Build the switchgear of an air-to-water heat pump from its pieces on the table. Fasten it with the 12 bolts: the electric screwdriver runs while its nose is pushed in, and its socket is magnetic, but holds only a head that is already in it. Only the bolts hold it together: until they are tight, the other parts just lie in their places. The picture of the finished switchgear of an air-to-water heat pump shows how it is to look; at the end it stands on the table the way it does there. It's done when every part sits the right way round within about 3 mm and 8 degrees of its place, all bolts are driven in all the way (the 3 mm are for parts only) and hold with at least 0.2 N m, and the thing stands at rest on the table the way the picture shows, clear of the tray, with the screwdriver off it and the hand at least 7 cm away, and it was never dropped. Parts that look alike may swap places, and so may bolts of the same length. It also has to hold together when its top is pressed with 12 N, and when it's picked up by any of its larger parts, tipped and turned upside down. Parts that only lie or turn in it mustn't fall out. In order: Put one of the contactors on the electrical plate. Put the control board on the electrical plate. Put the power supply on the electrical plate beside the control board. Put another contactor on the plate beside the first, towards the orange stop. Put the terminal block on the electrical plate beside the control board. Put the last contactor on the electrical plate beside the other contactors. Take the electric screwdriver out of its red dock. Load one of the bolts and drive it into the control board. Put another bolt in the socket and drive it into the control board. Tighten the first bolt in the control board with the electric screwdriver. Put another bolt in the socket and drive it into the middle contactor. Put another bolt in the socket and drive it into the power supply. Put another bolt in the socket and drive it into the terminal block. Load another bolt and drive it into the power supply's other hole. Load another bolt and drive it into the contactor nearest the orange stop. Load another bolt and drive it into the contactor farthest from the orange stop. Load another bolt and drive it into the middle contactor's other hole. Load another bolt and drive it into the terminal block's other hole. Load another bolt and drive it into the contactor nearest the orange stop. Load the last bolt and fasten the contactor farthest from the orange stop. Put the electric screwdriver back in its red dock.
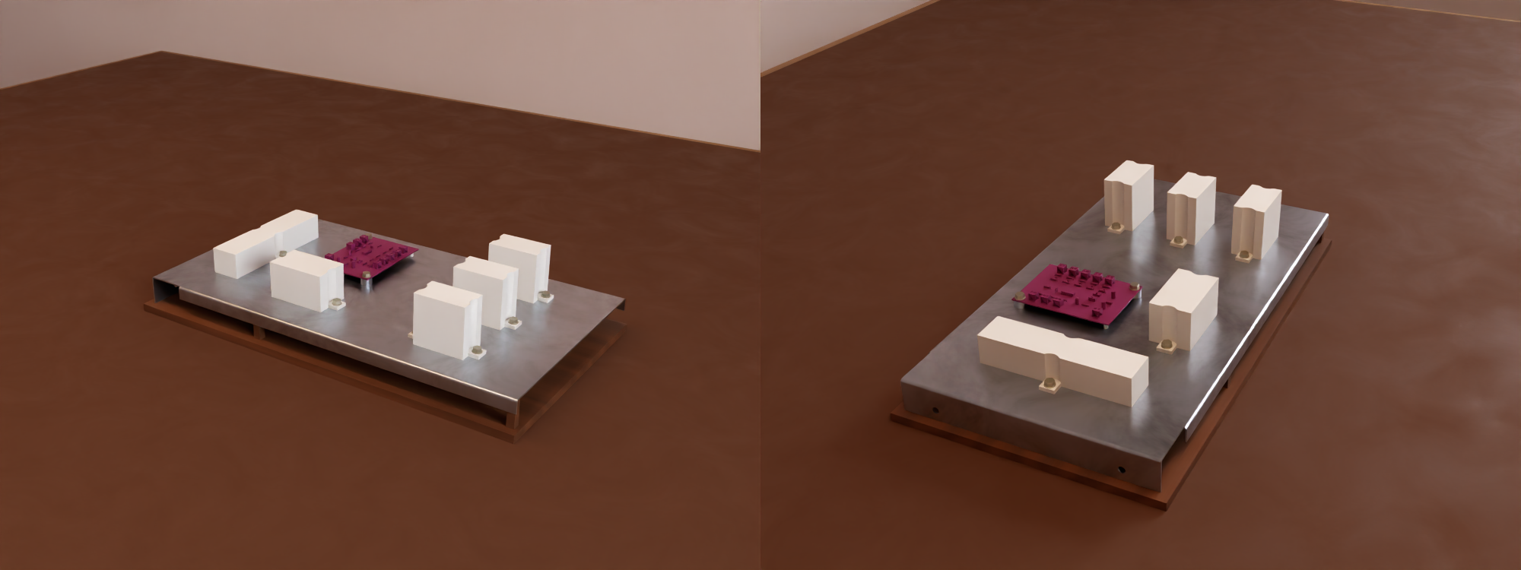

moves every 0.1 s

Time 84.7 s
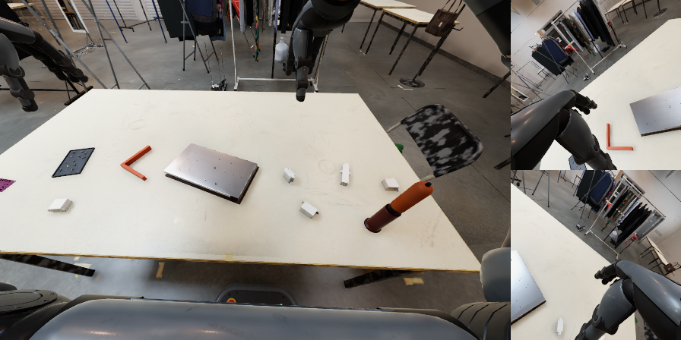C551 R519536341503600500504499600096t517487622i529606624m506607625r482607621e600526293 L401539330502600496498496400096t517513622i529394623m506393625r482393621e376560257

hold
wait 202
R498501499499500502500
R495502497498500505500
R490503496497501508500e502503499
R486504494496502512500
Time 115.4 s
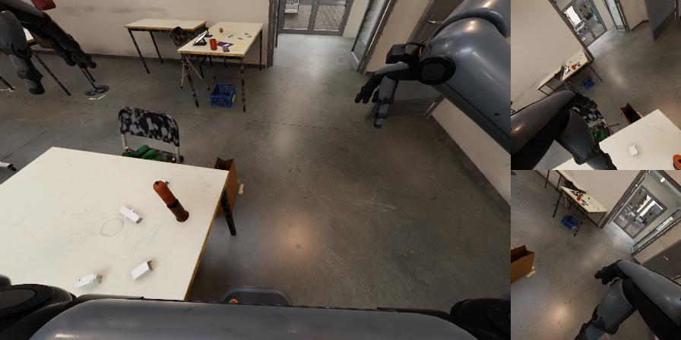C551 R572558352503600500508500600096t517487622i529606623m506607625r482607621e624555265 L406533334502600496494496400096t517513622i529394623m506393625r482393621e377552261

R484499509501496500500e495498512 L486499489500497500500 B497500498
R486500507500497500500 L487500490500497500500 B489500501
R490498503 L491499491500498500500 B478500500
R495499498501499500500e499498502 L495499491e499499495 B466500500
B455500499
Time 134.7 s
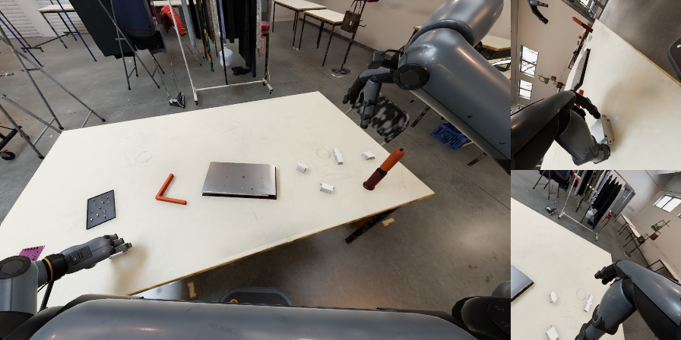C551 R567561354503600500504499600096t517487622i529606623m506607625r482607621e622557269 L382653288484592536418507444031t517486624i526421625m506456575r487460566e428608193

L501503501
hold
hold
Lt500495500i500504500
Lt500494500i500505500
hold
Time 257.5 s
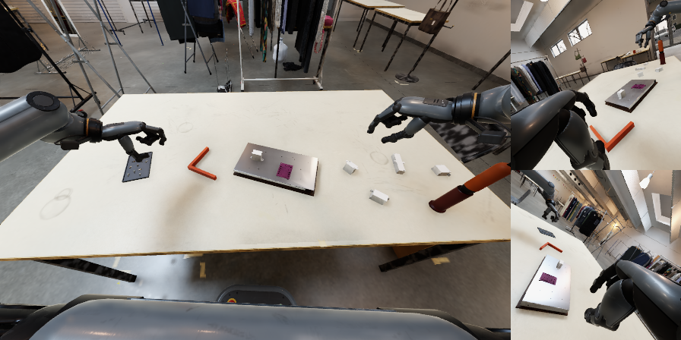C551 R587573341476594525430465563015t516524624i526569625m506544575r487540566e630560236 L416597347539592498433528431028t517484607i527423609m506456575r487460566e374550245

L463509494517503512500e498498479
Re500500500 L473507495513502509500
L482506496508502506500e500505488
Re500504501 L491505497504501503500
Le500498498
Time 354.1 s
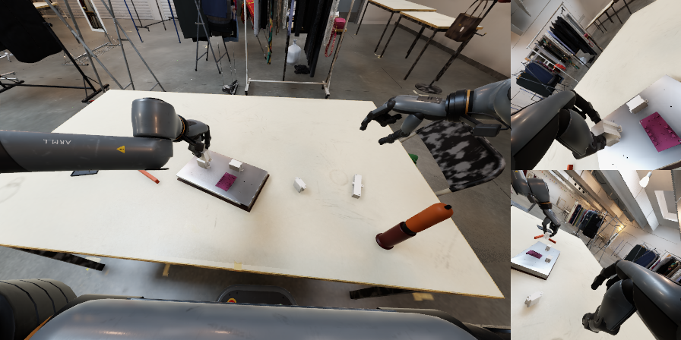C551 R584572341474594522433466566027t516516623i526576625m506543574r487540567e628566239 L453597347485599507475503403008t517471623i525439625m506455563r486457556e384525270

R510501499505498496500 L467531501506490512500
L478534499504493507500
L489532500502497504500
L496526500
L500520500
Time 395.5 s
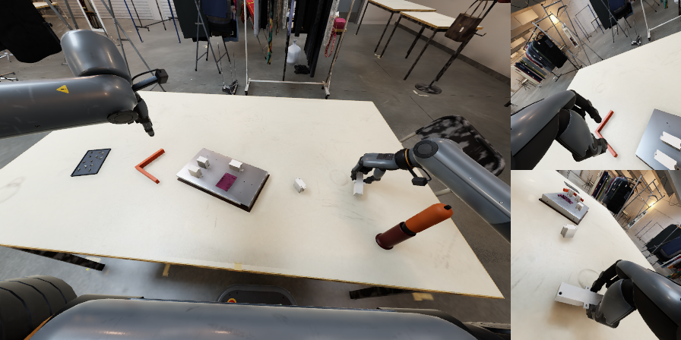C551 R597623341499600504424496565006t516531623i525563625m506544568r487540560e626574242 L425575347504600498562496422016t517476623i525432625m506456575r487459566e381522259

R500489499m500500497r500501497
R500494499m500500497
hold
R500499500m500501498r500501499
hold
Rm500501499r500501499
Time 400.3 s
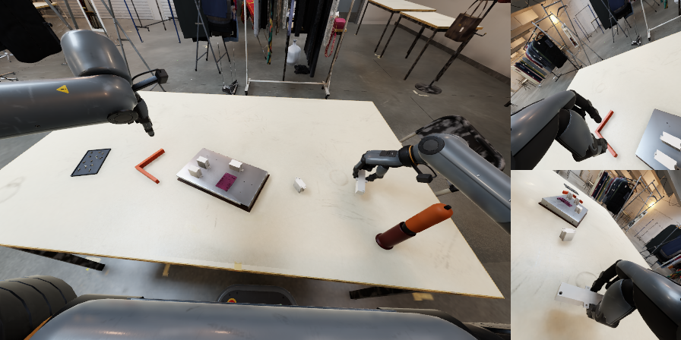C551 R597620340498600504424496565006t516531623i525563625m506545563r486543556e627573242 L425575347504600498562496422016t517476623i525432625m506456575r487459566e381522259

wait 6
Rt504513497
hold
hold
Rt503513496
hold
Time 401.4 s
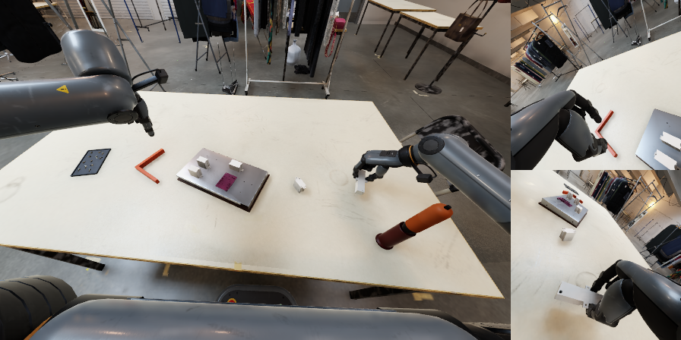C551 R597620340498600504424496565007t517531624i525563625m506545563r486543556e627573242 L425575347504600498562496422016t517476623i525432625m506456575r487459566e381522259

hold
hold
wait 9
Rt502513496
hold
hold
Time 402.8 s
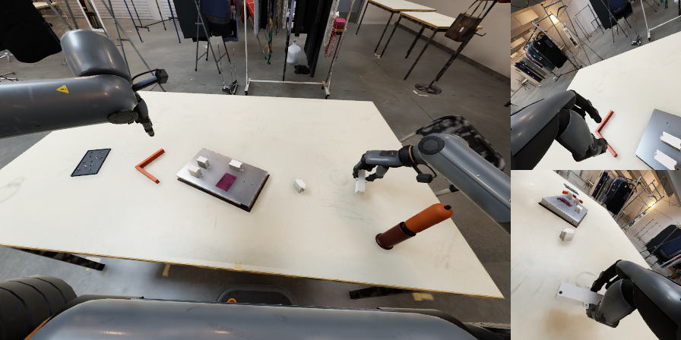C551 R597620340498600504424496565006t516531623i525563625m506545563r486543556e627573242 L425575347504600498562496422016t517476623i525432625m506456575r487459566e381522259

hold
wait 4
Rt504513496
hold
hold
hold
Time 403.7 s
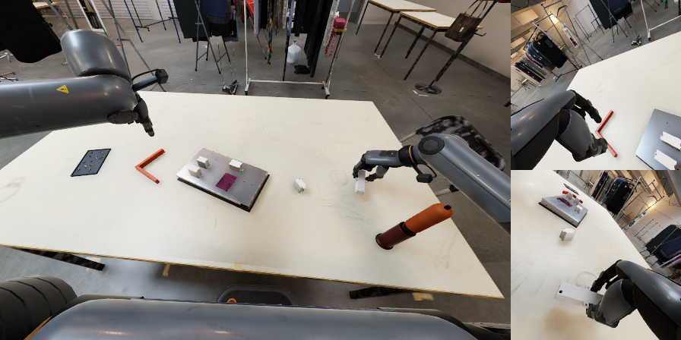C551 R597620340498600504424496565006t517531623i525564625m506545563r486543556e627573242 L425575347504600498562496422016t517476623i525432625m506456575r487459566e381522259

hold
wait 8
R500498500t502513496 L500498500e501496500
R500493500e500491501 L500493500e501491500
R500486500e500484501 L500485500e500485500
R500479500e500479500 L500480500e500479500
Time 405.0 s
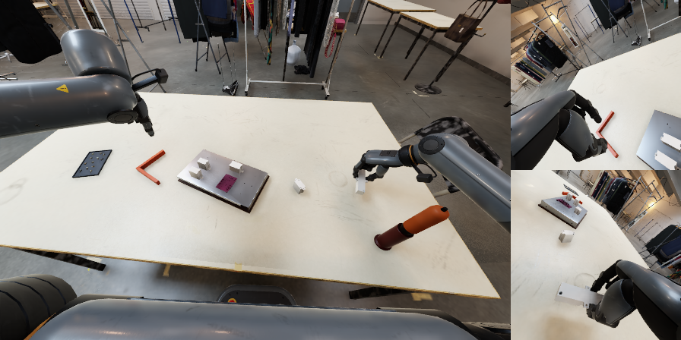C551 R597620340499600504424496565006t516531623i525564625m506545563r486543556e627572242 L425575347504600498562496422016t517476623i525432625m506456575r487459566e381522259

R499475499e500475500 L500475500e500474500
R500471500t504513497e500470500 L500471500e500470500
R500468500e499467500 L500468499e499467500
R500466500e498466500 L500466499e498466501
R500466500t503513496e497466500 L500466500e497465502
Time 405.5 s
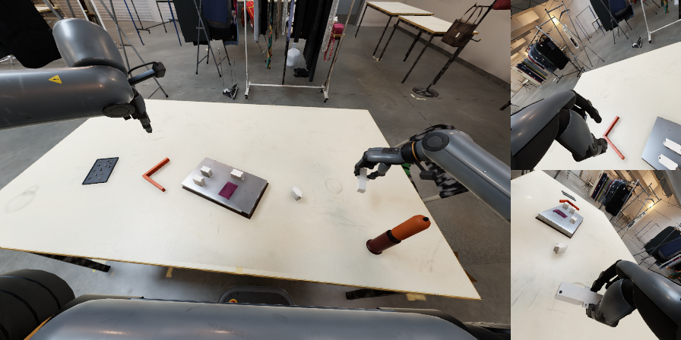C551 R597617340499600504424496565007t517531624i525564625m506545563r486543556e628569242 L425571347504600498562496422016t517476623i525432625m506456575r487459566e382519258

R500469500e496468500 L500470500e496467503
R500473500e495472500 L500473500e495470504
R500477500e495477500 L499478500e494474504
R500483500e494482500 L499484500e493479504
R500490500e495489500 L500490499e493487504
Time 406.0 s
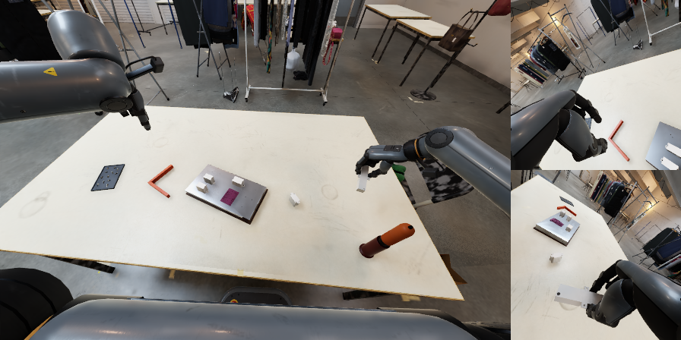C551 R597615341499600504424496565006t516531623i525564625m506545563r486543556e628568242 L425570347504600498562496422016t517476623i525432625m506456575r487459566e383518258

hold
hold
hold
L500499500
hold
hold
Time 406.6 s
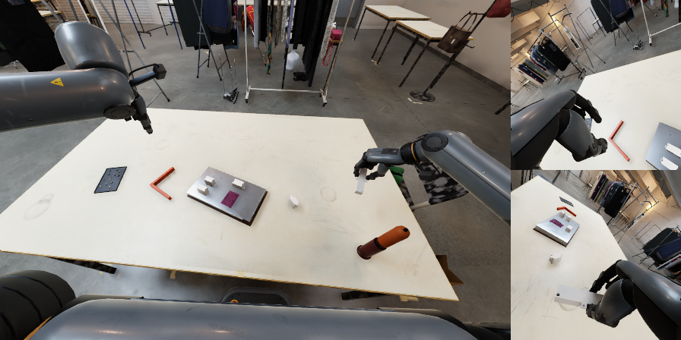C551 R597618340498600504424496565006t516531623i525564625m506545563r486543556e627570242 L425572347504600498562496422016t517476623i525432625m506456575r487459566e382520258

hold
hold
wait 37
R497499499501501501500
R493497499504503502500
R486494500508507504500
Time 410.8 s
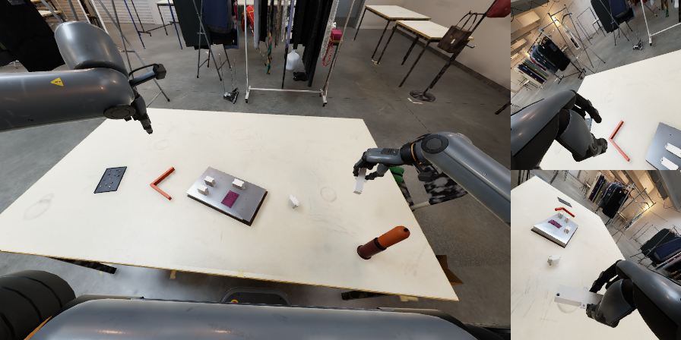C551 R595617340497600507425494566006t516531623i525564625m506545563r486543556e627570240 L425573347504600498562496422016t517476623i525432625m506456575r487459566e382520258

R478491500513512506500
R471489500517515508500
R467488500520517510500
R464487499521517511500e484536466
R461486499521516511500
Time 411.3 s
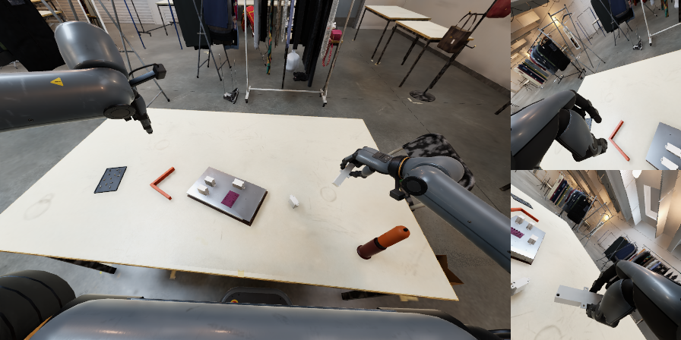C551 R579612342488592539449461577006t516531623i525564625m506545563r486543556e625578224 L425572347504600498562496422016t517476623i525432625m506456575r487459566e382520258

R459486500522515512500e450576472
R457486501524514513500e435574476
R453485500525511514500e423566480 L500501501500499499500t500503500i500497500
R451484499526507514500 L503502501498498497500
R450482500527504515500 L508503502495498493500
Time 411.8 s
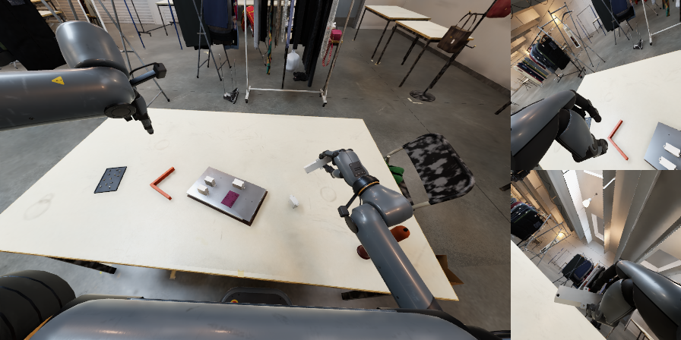C551 R555604343481562576480422559006t516531623i525563625m506545563r486543556e589613212 L425573347506600497563494423019t517478623i526429625m506456575r487459566e382520259

R450484502528500515500 L516504506492496488500i500499500
R451486504528496514500 L523506509489494483500
R455487505527492513500 L531506509487494480500
R459487504526489513500 L538504508487494478500
R460487502524486512500 L543501507486494476500
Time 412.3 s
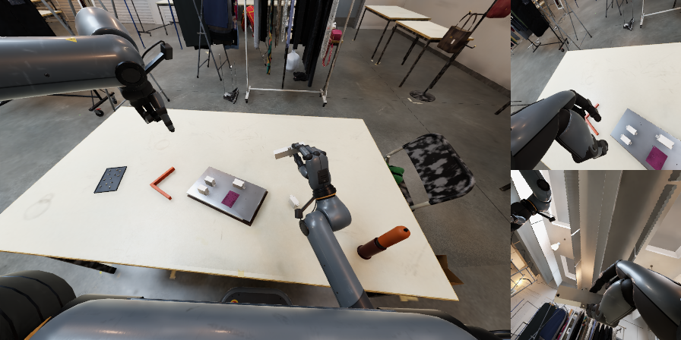C551 R529594344464511593501401512006t516531623i525563625m506545563r486543556e571621217 L441574351538590479563459434021t517479623i526428625m506456575r487459566e387516269

R460488502523483511500 L545498505486495475500
R463489505523480510500 L544494503486495476500e513496519
R465489507522478508500 L543493502487496477500
R466488507521478507500 L542493502488497478500
R466488506521478507500 L539497499490497482500
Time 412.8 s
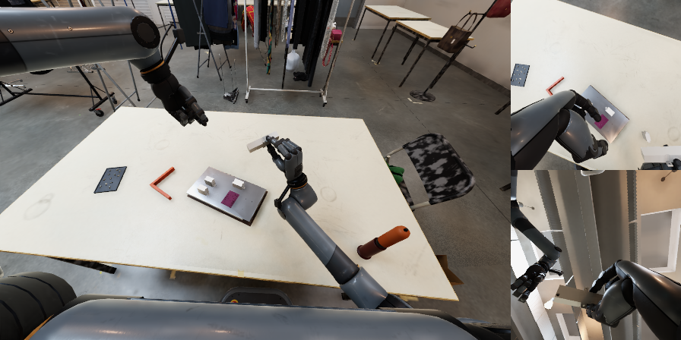C551 R509588346436467569522406475006t516531623i525563625m506545563r486543556e576621247 L465569352574558465541421454021t517479623i526428625m506456575r487459566e394515280

R468489506519480506500 L532505494494499490500
R472489505516483505500 L525511491498500496500
R480492503511488503500 L517511491e503498503
R488496501507493502500 L510507493
R495498500503497501500 L505502496
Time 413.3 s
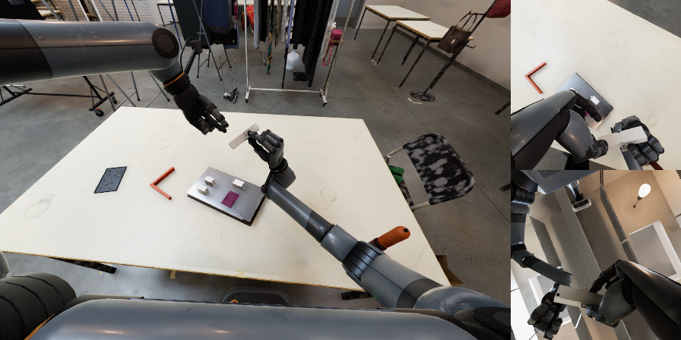C551 R497584347425446539539417460006t516531623i525563625m506545563r486543556e568614271 L478573349579549463533415459021t517479623i526428625m506456575r487459566e397516284

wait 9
L500500500
hold
hold
hold
hold
hold
hold
hold
L502501499
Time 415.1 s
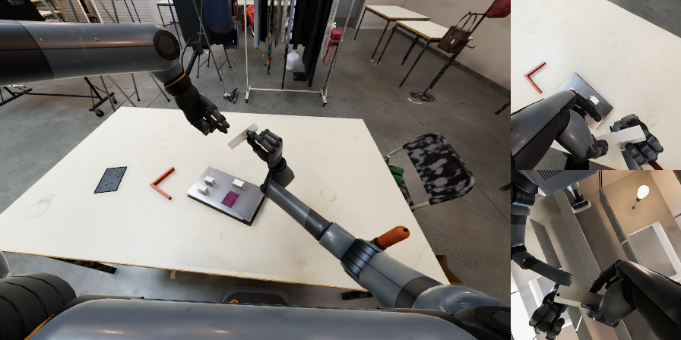C551 R497584347425446538539417460006t516531623i525563625m506545563r486543556e567614271 L478573349579549463533415459021t517479623i526428625m506456575r487459566e397516284

L506502497499502502500
L510504495499503503500
L513505495499504503500
L513505494499504503500
L511505495499502502500
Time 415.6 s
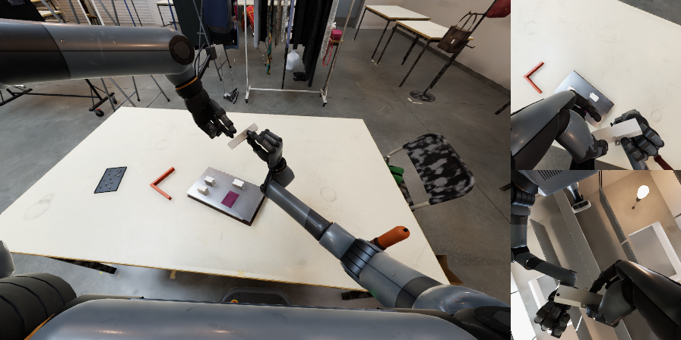C551 R497584347425446538539417460006t516531623i525563625m506545563r486543556e567614271 L484576346574552458535416458021t517479623i526428625m506456575r487459566e400516287

L509505495499501501500
L508505495
L507504495
L506504495
L505503496
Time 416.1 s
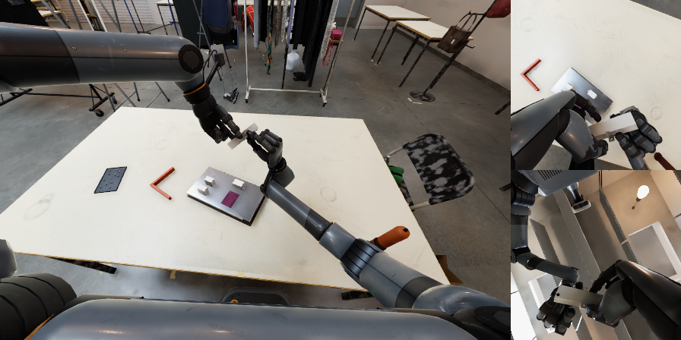C551 R497584347425446538539417460006t516531623i525563625m506545563r486543556e567614271 L488578344574552457535416459021t517479623i526428625m506456575r487459566e401516289

hold
hold
Lt500498500i500503500
Lt500495500i500505500
hold
Lt500496500i500505500
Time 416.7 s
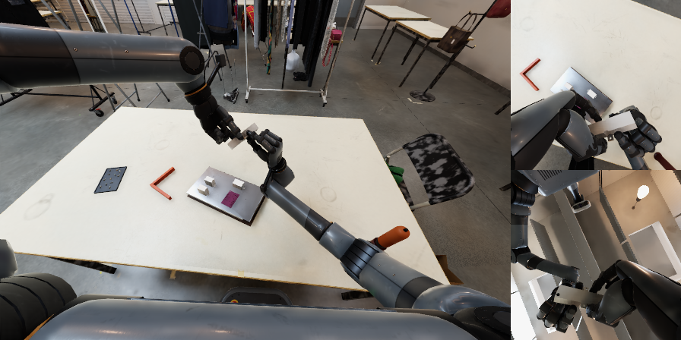C551 R497584347425446538539417460006t516531623i525563625m506545563r486543556e567614271 L488578344574552457535416459015t517475623i525433625m506456575r487459566e401516289

Lt500497500i500505500
Lt500497500i500505500
Lt500497500
Lt500496500i500500499
Lt500498500i499505499
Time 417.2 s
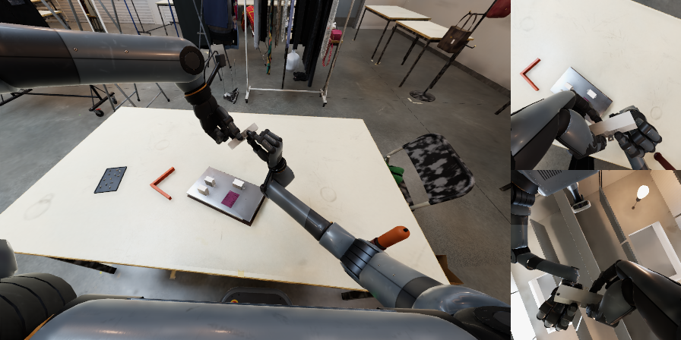C551 R497584347425446538539417460006t517531623i525563625m506545563r486543556e567614271 L488578344574552457535416459010t517472624i525436625m506456575r487459566e401516289

Lt501494498i499510497m500500497r500500498
Lt501489497i499515496r500500497
Lm500500497r500500497
Lt501488497m500500497r500500497
Li499513495m500500497r500500497
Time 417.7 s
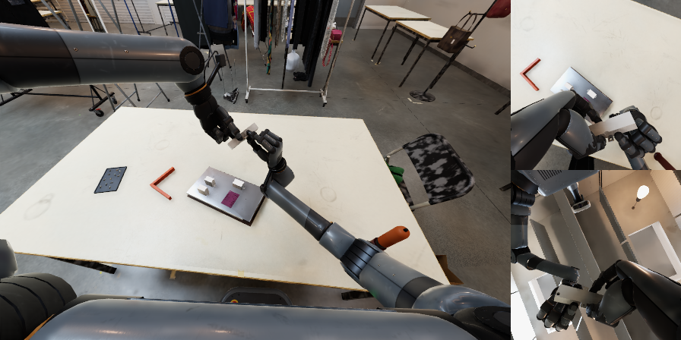C551 R497584347425446538539417460006t517532623i525564625m506545563r486543556e567614271 L488579344574552457535416459008t516471623i525438625m506456571r487459563e401516289

Lm500500497r500500497
Lm500500497r500500497
Lm500500497
Lm500500497r500499498
Rt502510497i499490497 Lm500500497r500499498
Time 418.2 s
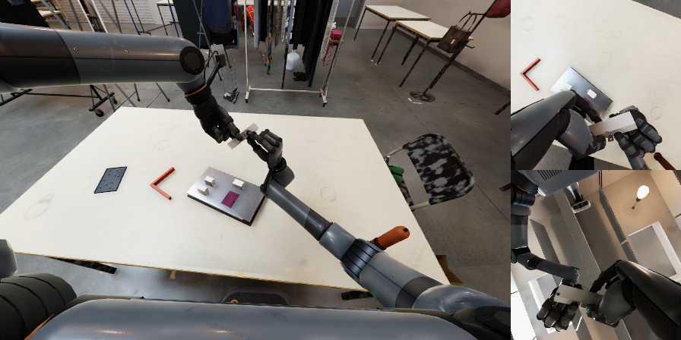C551 R497584347425446538539417460006t517532623i525564625m506545563r486543556e567614271 L488579344574552457535416459008t516471623i525438625m506456566r487459559e401516289

Rt501504499i500496499
Rt500499500i500501500 Lt502488497m500499498r500499499
Rt500499500i500501500
Rt500498500i500501500 Lr500499499
Rt500498500i500501500
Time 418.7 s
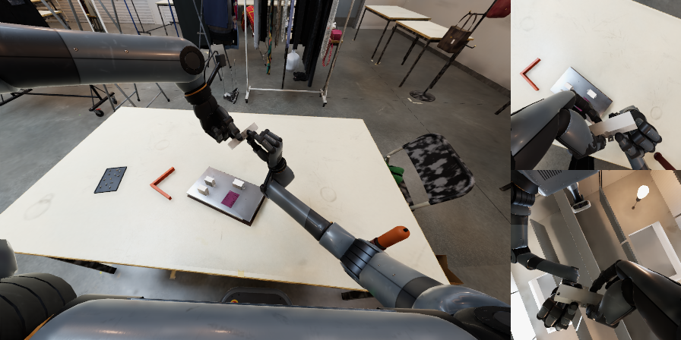C551 R497584347425446538539417460009t516530623i525566625m506545563r486543556e567614271 L488578344574552457535416459008t516471623i525439625m506455563r486457557e401516289

Rt500494500i500504500m500500501r500500501
Rt500493500i500506499m500499505r500499505
Rm500500506
Ri500501500m500500506r500499505 Lt503487497
R500500499m500500506r500499505
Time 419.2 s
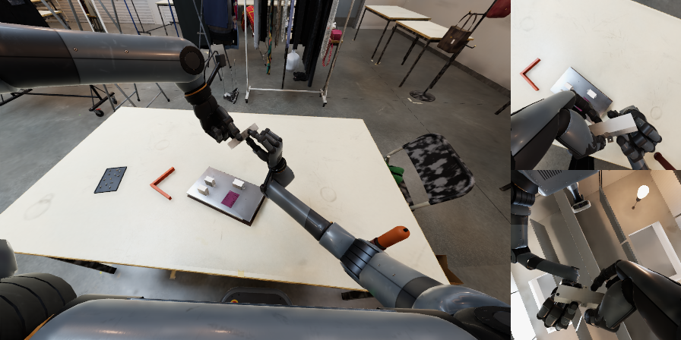C551 R497584347425446538539417460019t516523623i526572624m506544569r487541561e567614271 L488578344574552457535416459008t516471623i525439625m506455563r486457556e401516289

R504503498m500499505r500499505
R509507496
R516512493
R522515490r500500501
R521514490
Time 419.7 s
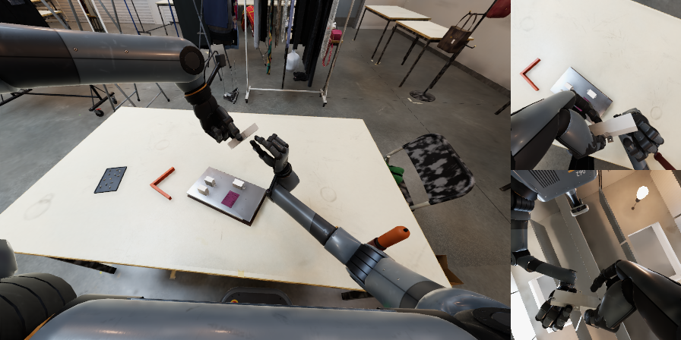C551 R503589344425446538539417460018t516522623i526571625m506543574r487540566e571615268 L488578344574552457535416459008t516471623i525439625m506455563r486457556e401516289

R515509493 Lt504487496
R507504496
hold
R500500500
R500500500
